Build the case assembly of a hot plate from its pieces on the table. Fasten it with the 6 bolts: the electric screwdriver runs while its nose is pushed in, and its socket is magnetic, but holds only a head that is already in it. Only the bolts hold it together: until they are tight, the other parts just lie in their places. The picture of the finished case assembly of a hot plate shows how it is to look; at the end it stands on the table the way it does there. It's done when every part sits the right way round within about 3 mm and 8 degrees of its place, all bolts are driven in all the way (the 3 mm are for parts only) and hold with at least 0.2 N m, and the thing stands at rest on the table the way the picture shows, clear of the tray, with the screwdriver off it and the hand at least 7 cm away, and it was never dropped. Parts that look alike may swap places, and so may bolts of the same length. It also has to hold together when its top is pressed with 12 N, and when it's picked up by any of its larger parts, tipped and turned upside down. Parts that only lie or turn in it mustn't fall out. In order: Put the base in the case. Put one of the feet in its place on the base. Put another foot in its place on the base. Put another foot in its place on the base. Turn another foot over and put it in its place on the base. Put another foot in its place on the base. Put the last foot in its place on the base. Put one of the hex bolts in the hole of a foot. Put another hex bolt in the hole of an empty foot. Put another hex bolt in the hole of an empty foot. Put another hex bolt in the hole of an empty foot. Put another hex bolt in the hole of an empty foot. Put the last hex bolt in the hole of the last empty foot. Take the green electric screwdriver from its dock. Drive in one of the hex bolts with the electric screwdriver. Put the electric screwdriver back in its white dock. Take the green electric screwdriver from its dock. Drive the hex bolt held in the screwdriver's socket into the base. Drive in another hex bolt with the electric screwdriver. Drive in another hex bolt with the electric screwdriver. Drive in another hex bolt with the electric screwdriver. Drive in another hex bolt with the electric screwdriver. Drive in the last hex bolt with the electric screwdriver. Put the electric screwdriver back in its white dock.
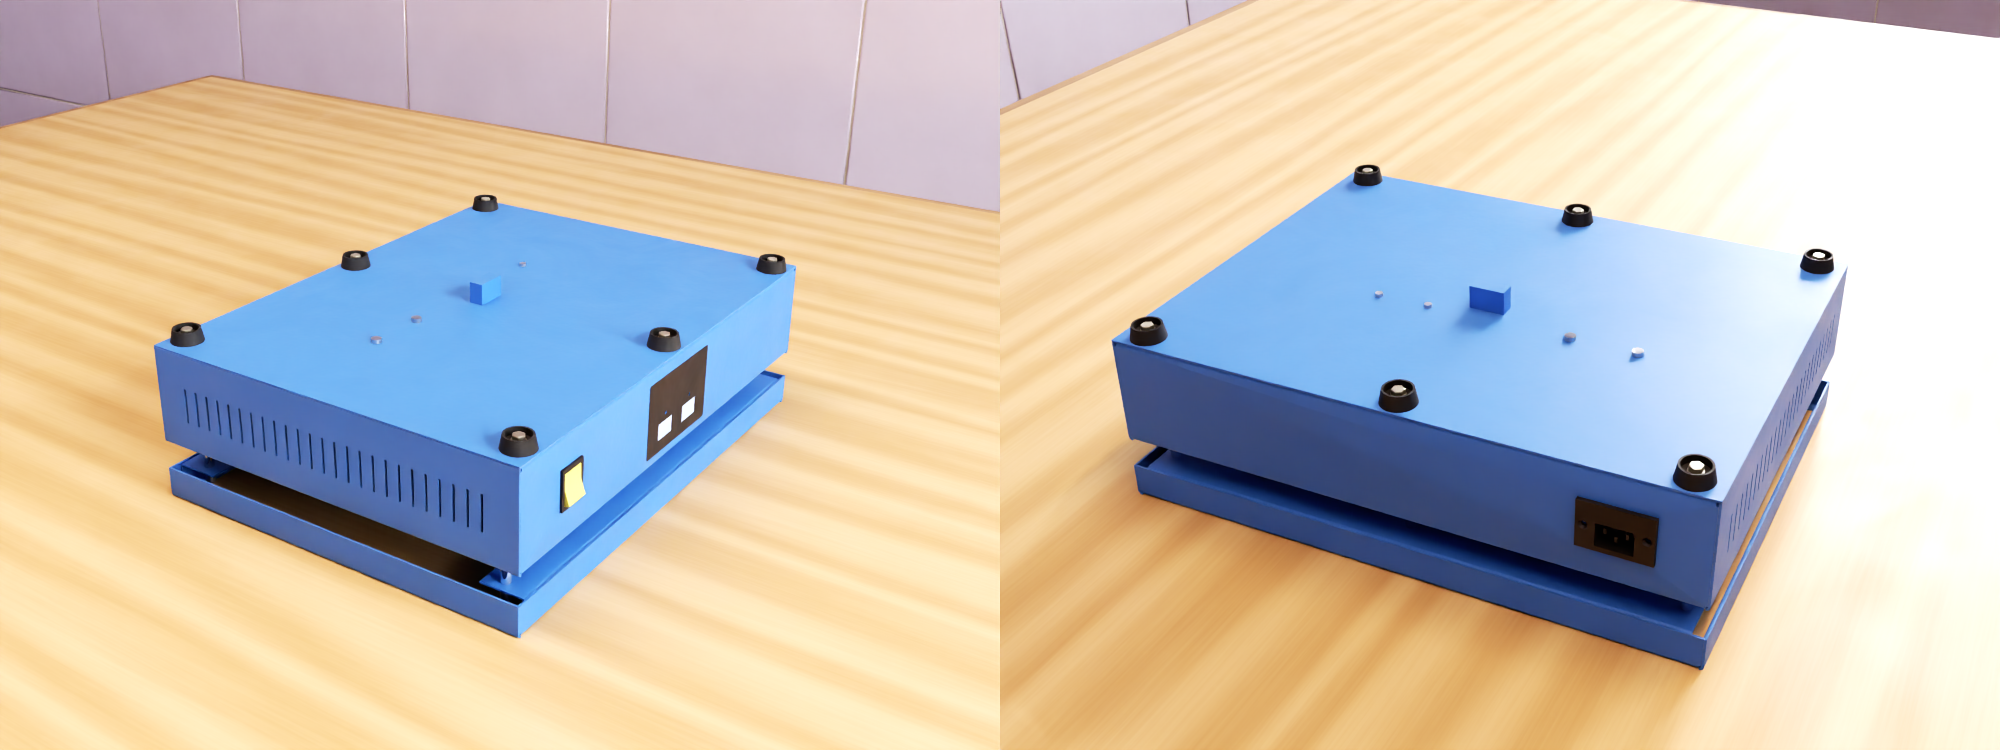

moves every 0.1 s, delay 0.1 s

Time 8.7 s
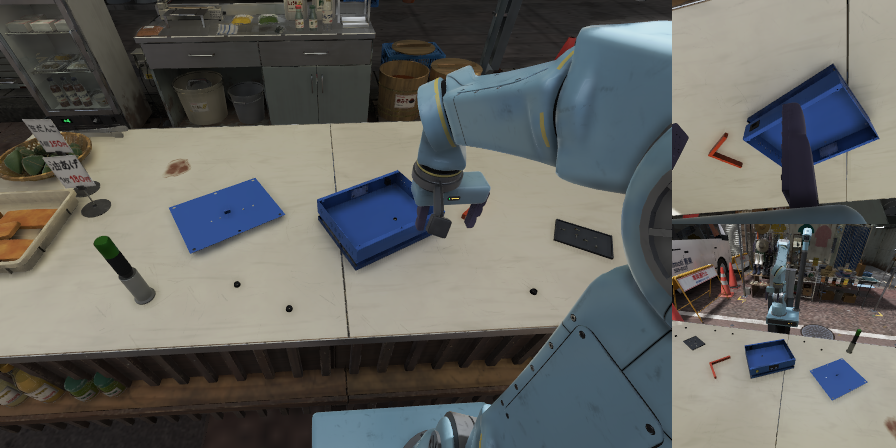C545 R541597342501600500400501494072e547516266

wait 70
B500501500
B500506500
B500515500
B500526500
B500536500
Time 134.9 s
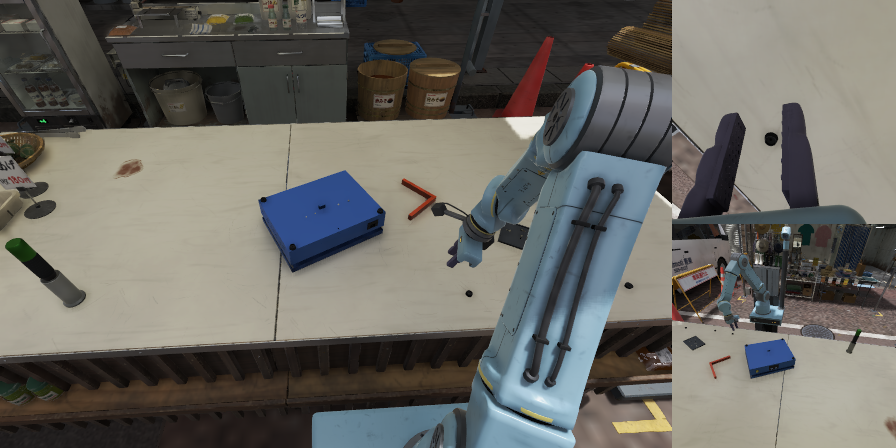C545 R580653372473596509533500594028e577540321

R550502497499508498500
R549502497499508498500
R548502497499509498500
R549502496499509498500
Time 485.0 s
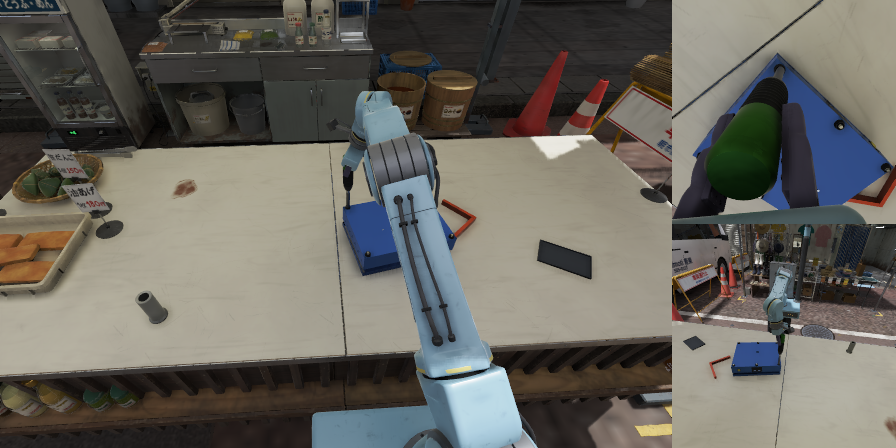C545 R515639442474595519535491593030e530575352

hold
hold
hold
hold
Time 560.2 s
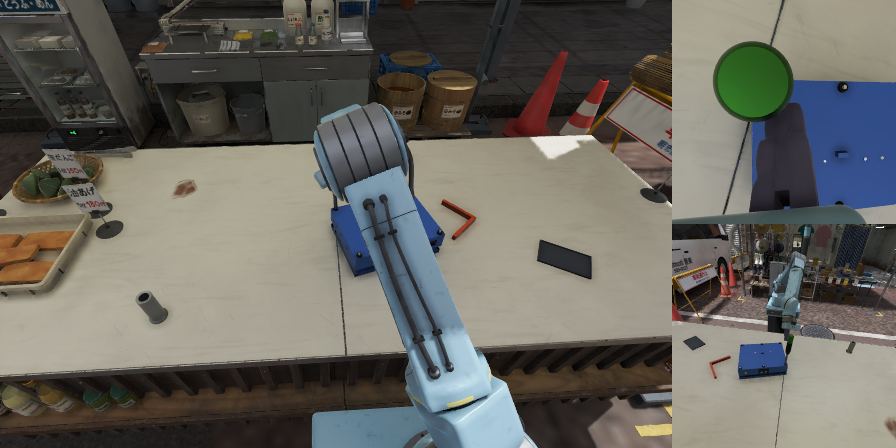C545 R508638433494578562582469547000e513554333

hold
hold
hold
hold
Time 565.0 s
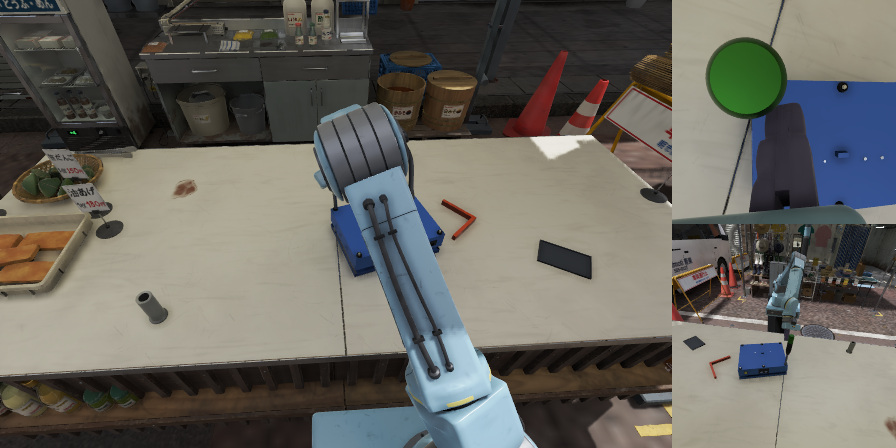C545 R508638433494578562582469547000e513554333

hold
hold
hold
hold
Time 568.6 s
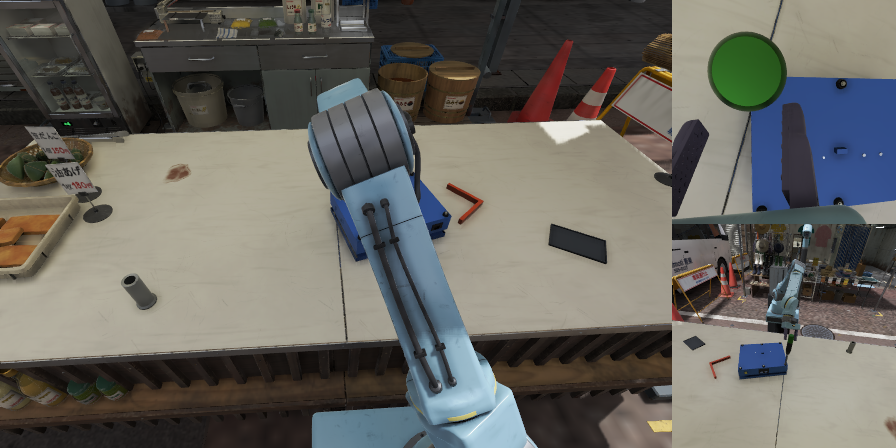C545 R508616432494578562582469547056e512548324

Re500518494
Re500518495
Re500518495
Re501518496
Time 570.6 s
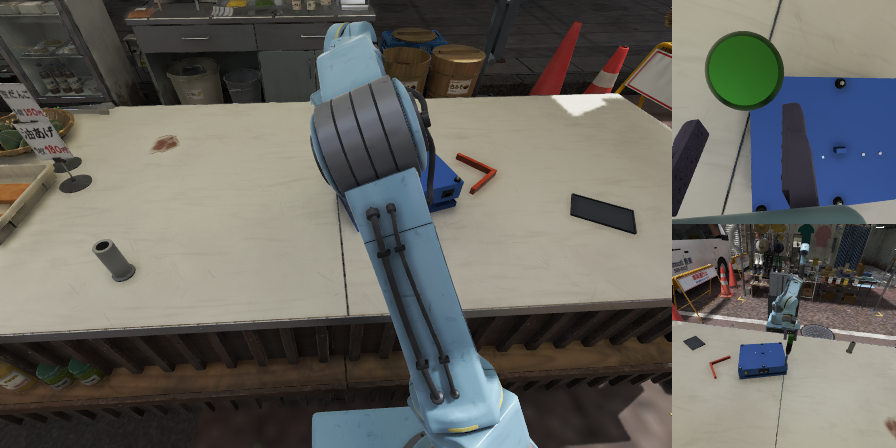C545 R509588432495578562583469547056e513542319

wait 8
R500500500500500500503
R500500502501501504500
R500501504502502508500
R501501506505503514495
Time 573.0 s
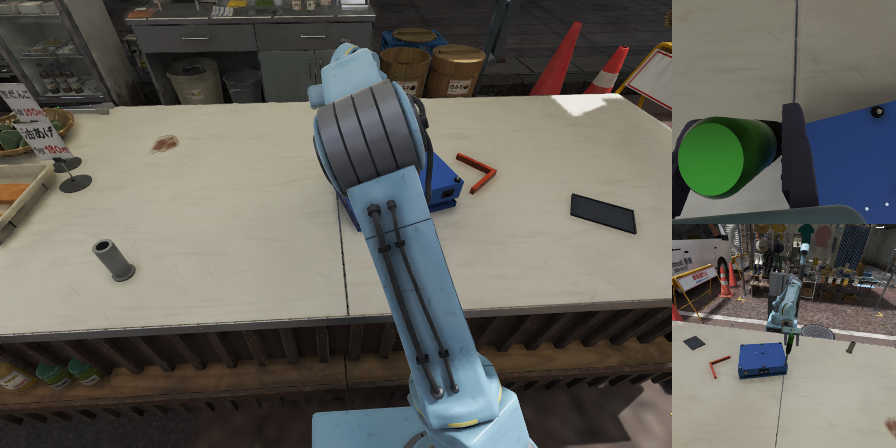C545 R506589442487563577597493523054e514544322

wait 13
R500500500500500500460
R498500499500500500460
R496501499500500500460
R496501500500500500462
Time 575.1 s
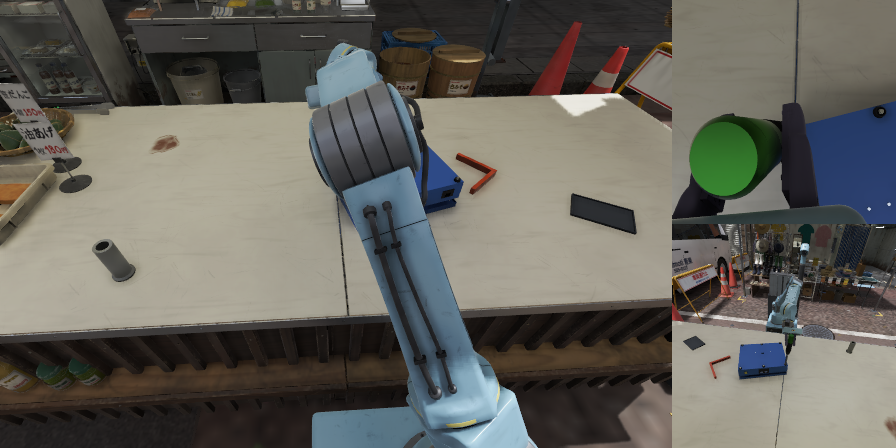C545 R505589442487563577597492523031e513544322

hold
hold
hold
hold
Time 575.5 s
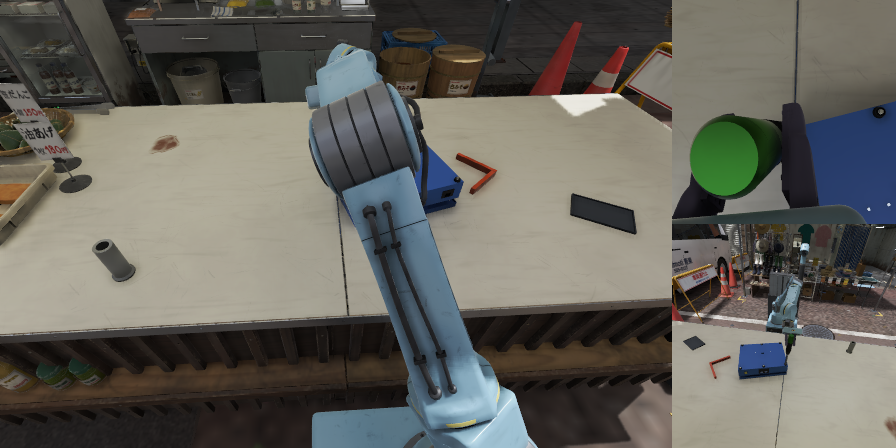C545 R505589442487563577597492523031e512544322

hold
hold
hold
hold
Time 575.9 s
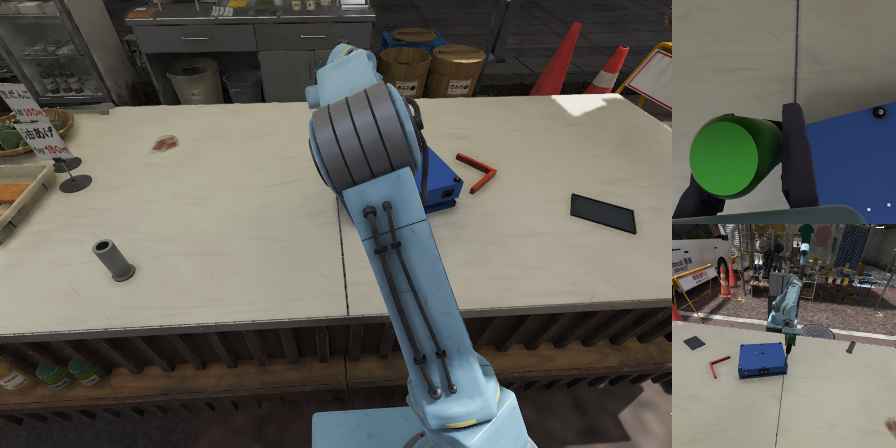C545 R505589442487563577597492523031e512544322

hold
hold
hold
hold
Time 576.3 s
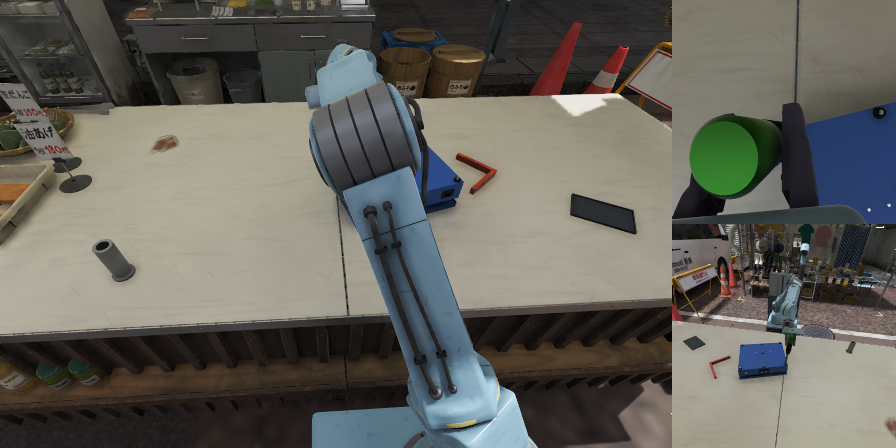C545 R505589442487563577597492523031e513544322

hold
R500500500
hold
hold
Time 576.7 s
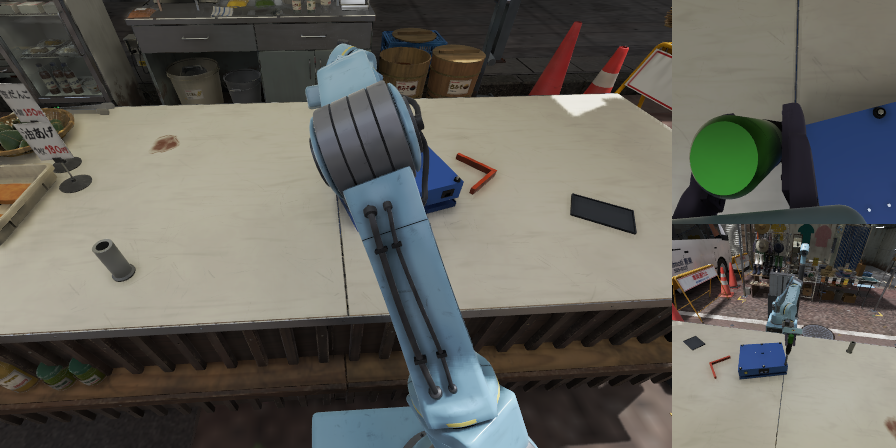C545 R505589442487563577597492523031e513544322

hold
hold
hold
hold
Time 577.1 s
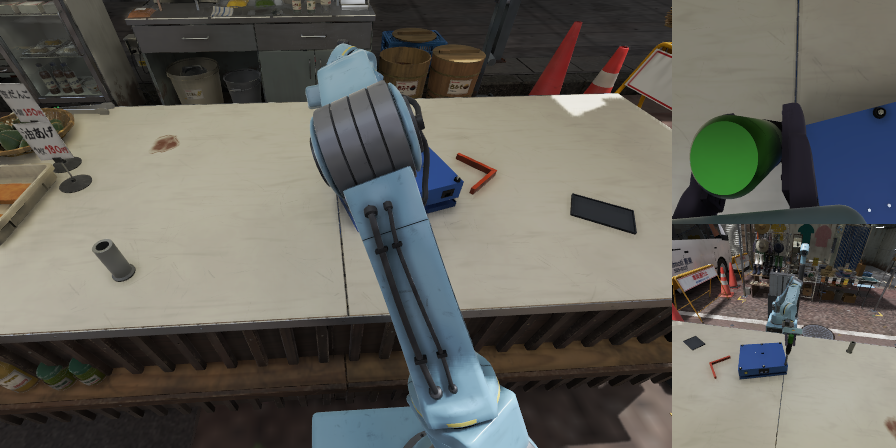C545 R505589442487563577597492523031e513544322

hold
hold
hold
hold
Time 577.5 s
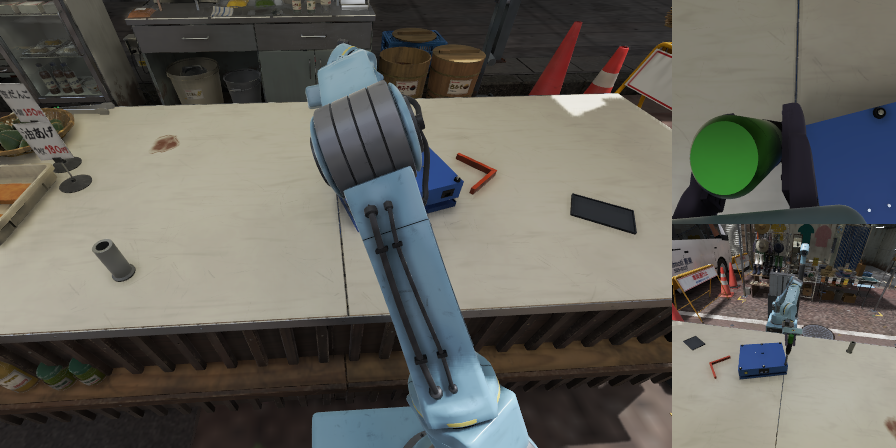C545 R505589442487563577597492523031e513544322

hold
hold
hold
hold
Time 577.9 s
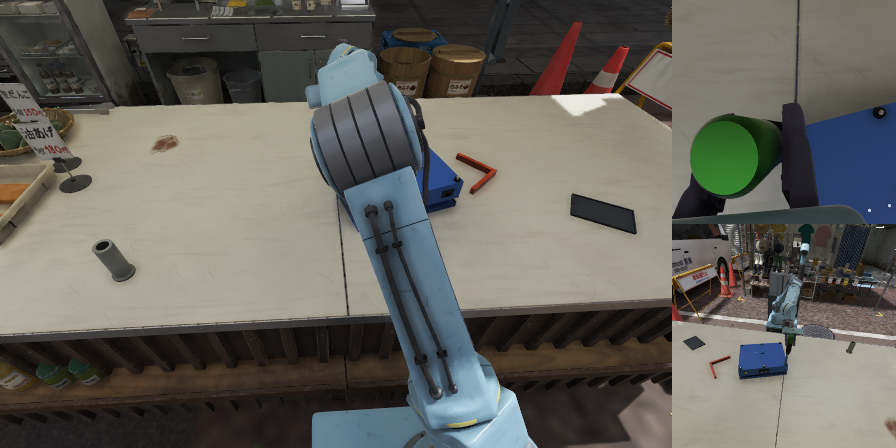C545 R505589442487563577597492523030e513544322

hold
hold
hold
hold
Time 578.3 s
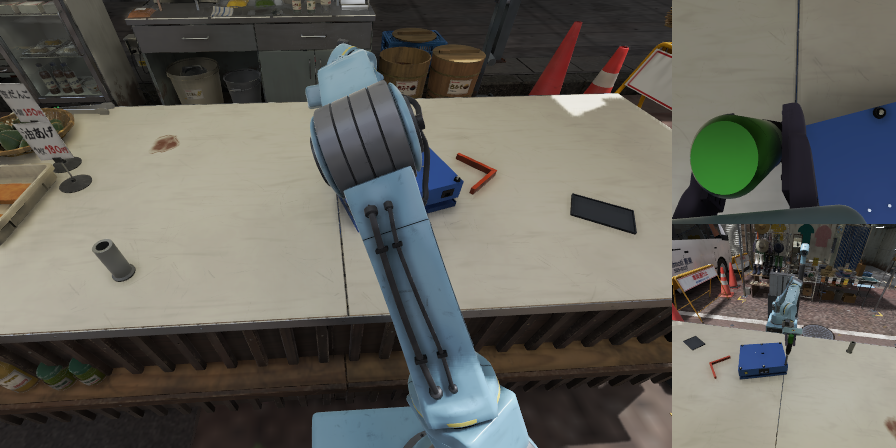C545 R505589442487563577597492523030e513544322

hold
hold
hold
hold
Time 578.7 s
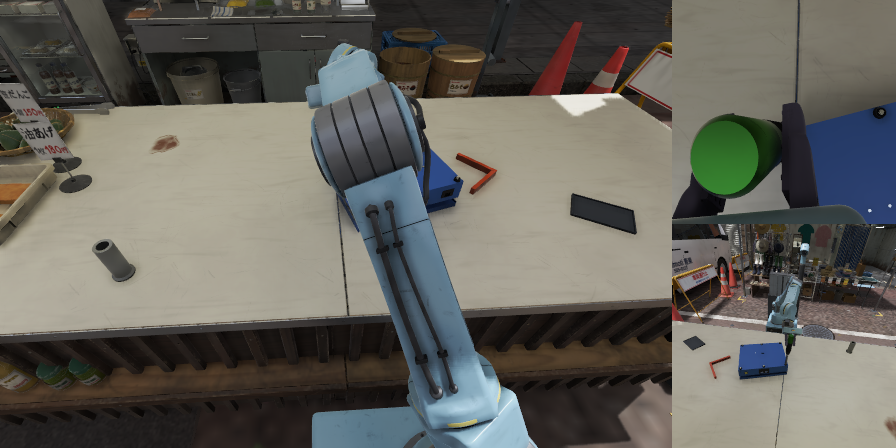C545 R505589442487562577597493523030e513544322

hold
hold
hold
hold
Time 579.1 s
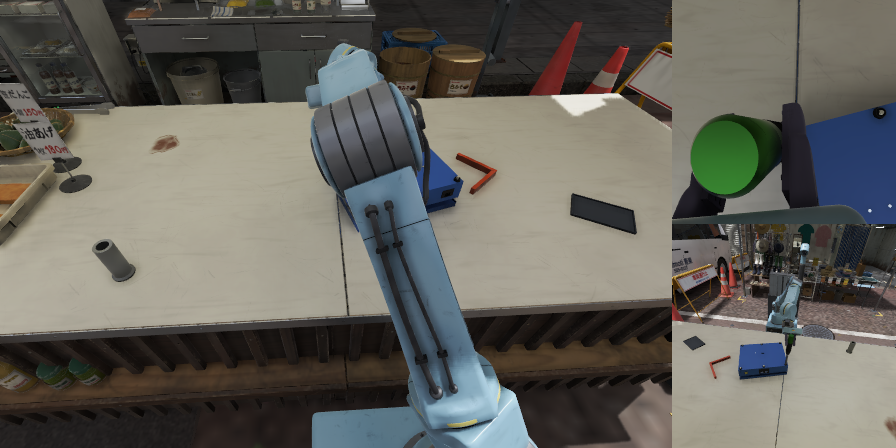C545 R505589442487562577597493523030e513544322

hold
hold
hold
hold
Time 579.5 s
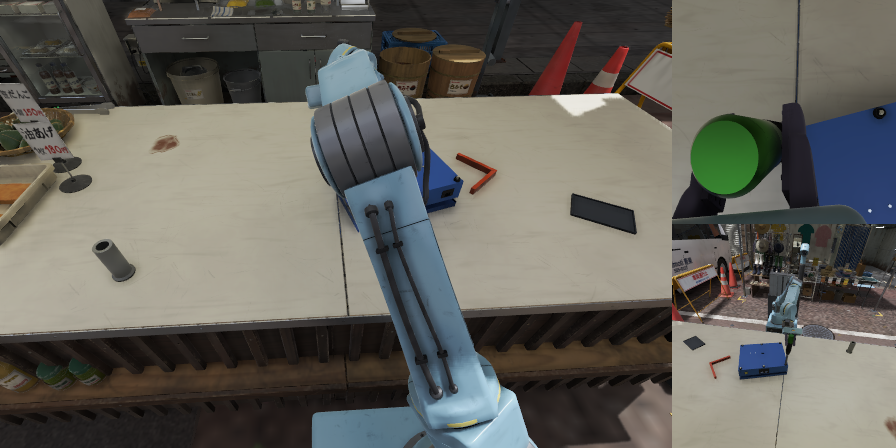C545 R505589442487562577597493523030e513544322

hold
hold
hold
R499500497499500499500
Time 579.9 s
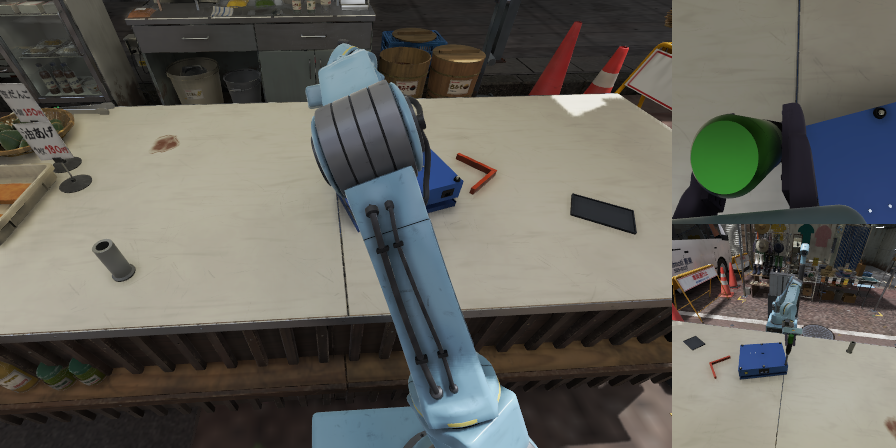C545 R505589442486562577597493523030e513544322

R498500494500500498500
R497500490501500497500
R497500489502500496500
R496500488504500496500
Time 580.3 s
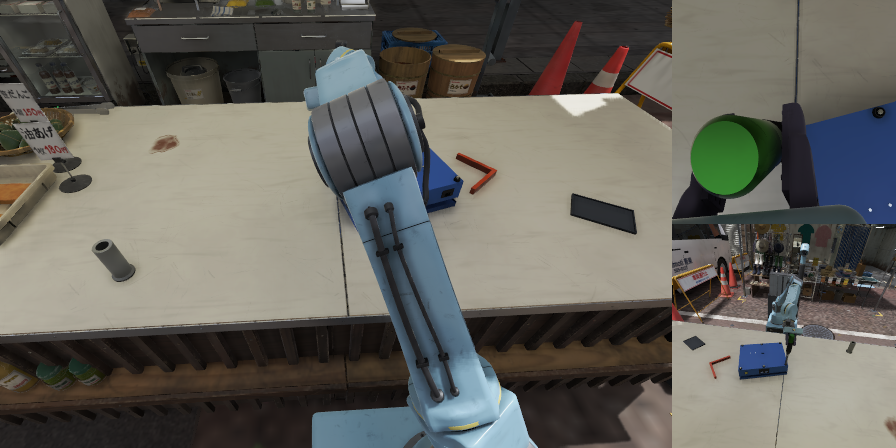C545 R504589440488560579597490522030e512542318

R497500488505500496500
R499501489504499498500
R503502492502499501500
R508502495500499503500
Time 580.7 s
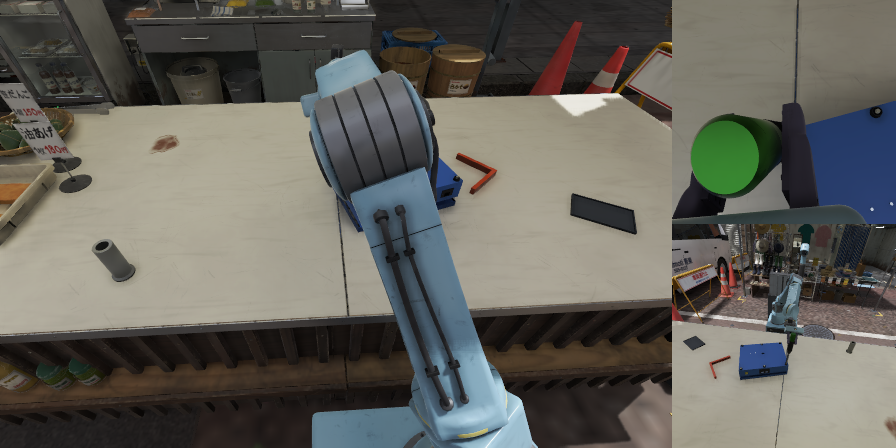C545 R503589436488553584597487522030e516538315

R510502497499499505500
R510501498499499505500
hold
R503501499498500501500
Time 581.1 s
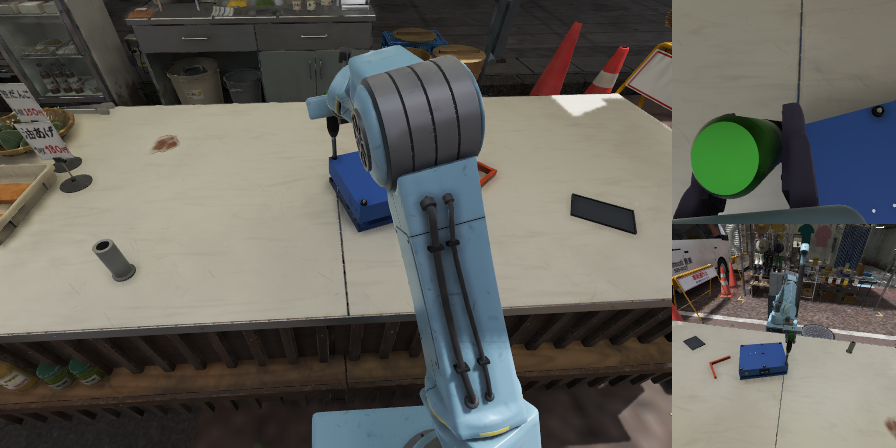C545 R506589435484551584597493523030e525535316

hold
hold
hold
hold
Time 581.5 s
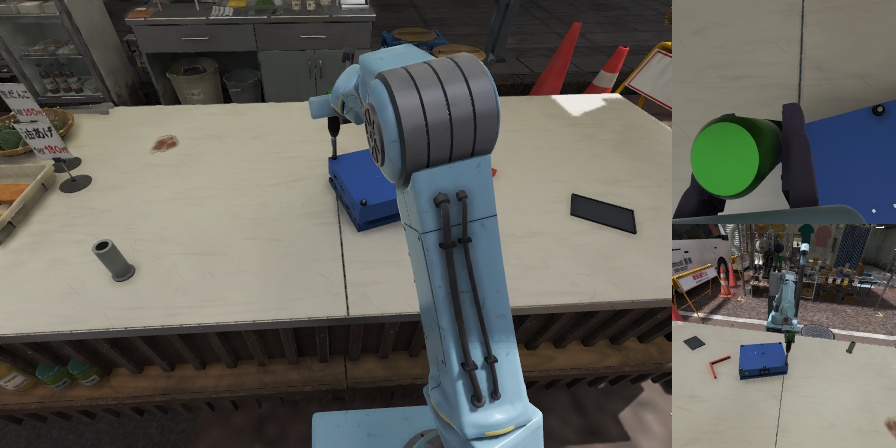C545 R506589435484551584597493523030e525535316

hold
hold
hold
hold
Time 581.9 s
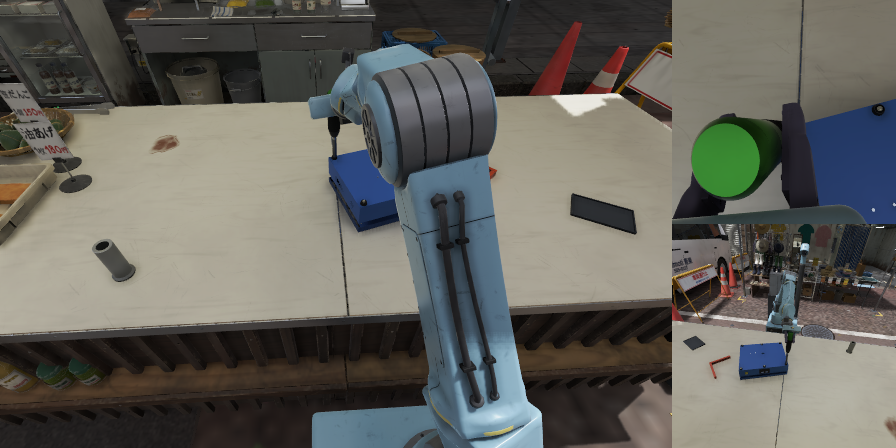C545 R506589435484552584597493523030e525535316

hold
hold
hold
hold
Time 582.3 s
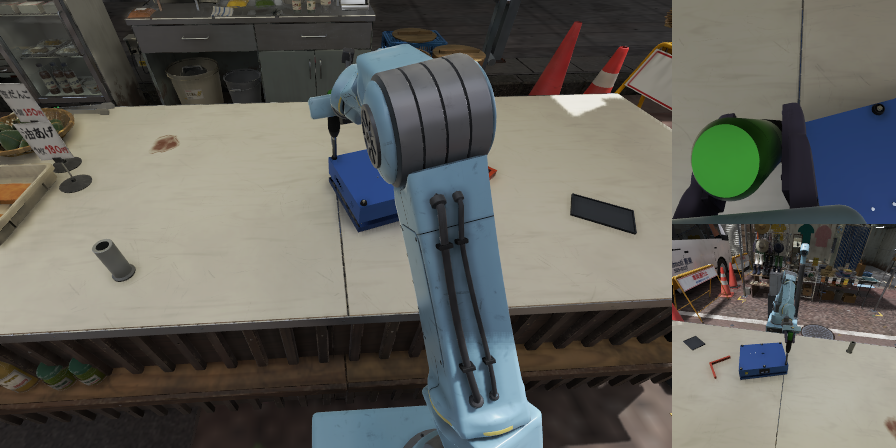C545 R506589435484552584597493523030e525535316

hold
R502501500499501500500
R504501499499500502500
R506501499498500504500
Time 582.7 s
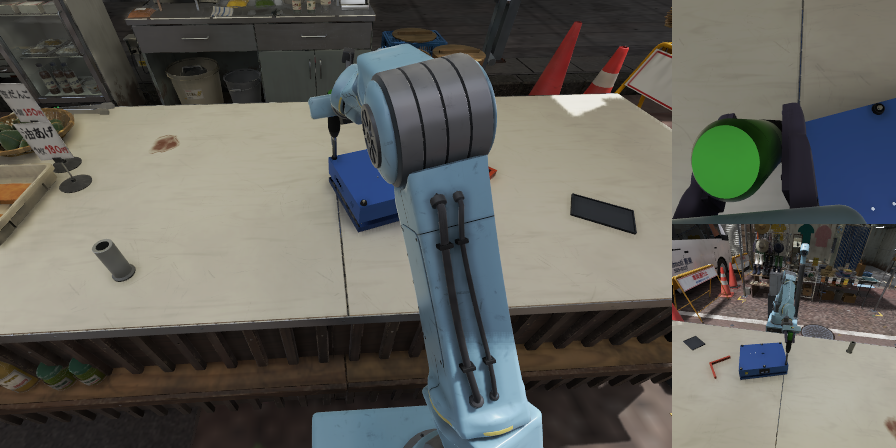C545 R507589435483552584597494523030e526535316

R508501499498500505500
R507501499498499505500
R508501500497499505500
R506501500497499504500
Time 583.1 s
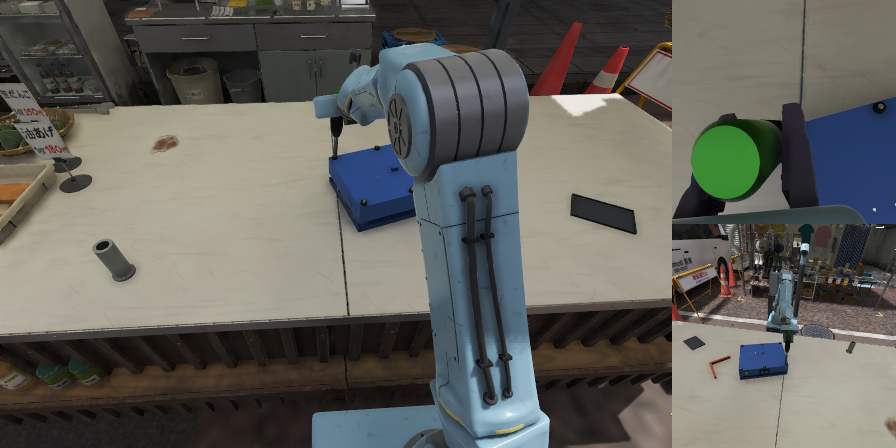C545 R509590435480551583597500524030e533534317

hold
R503501499
hold
R503501499498500502500
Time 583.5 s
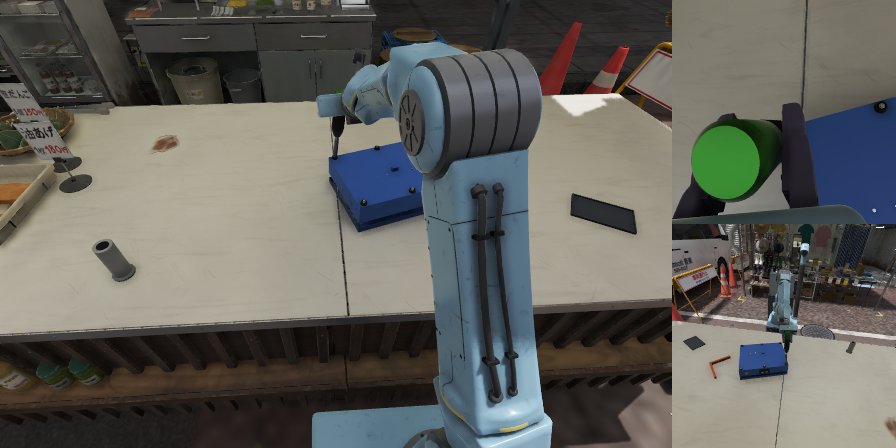C545 R510590435479551583597501524030e534534318

hold
hold
hold
hold
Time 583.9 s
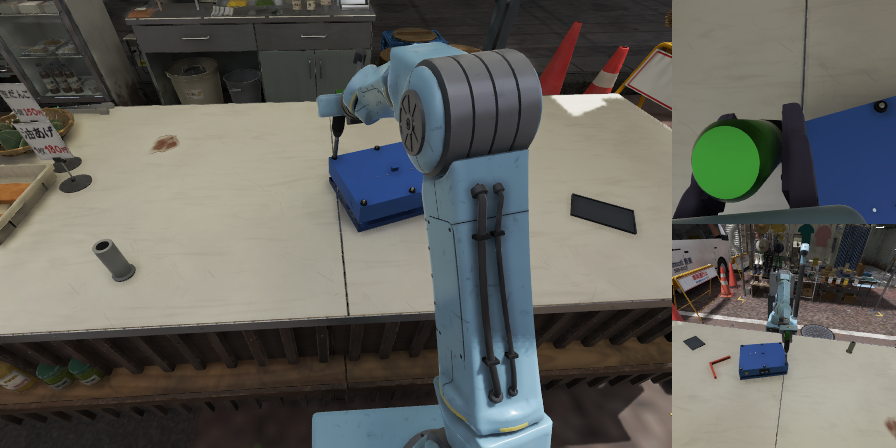C545 R510590435479552583597502524030e534534318

hold
hold
hold
hold
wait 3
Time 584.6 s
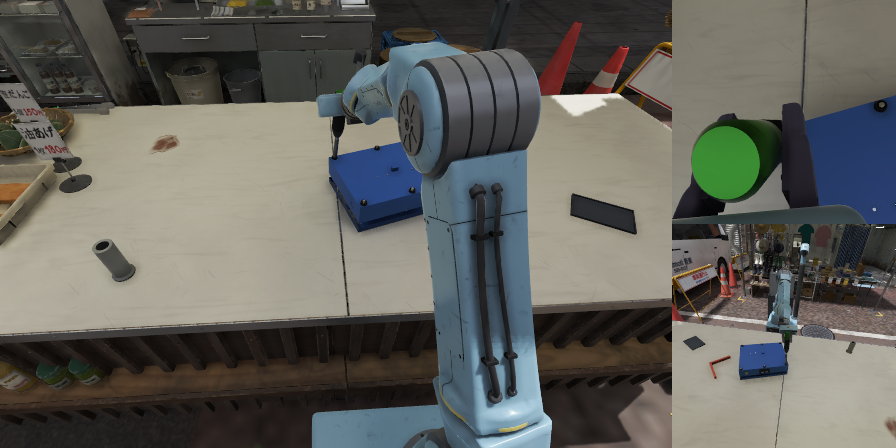C545 R510590435479552583597502524030e534534318

R504501500498499503500
R506500501497499504500
R508501502496499506500
R508501503495499506500
